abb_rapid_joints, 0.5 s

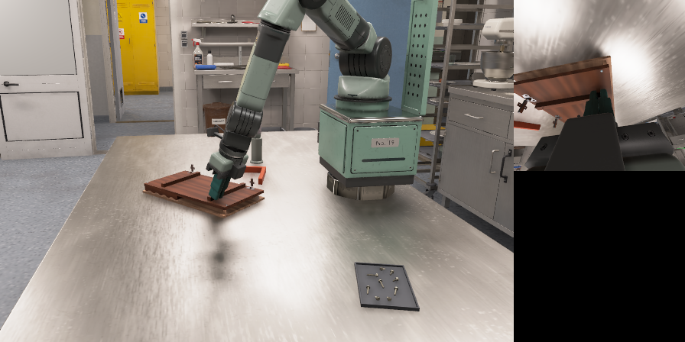R joints -44 57 -19 114 -52 11 -48, 435 103 49, 29 -30 -91, 73 69 0, 6. Camera 513 1210 443, -16 -94 -29, -99 16 0
MoveAbsJ [-43.7,56.7,-18.7,113.8,-52.4,10.8,-48.1], vmax, fine, tool0;
g_MoveTo 6.1;

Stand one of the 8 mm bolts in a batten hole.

MoveAbsJ [-43.7,56.7,-18.8,113.8,-52.4,10.8,-48.1], vmax, fine, tool0;
g_MoveTo 12.1;
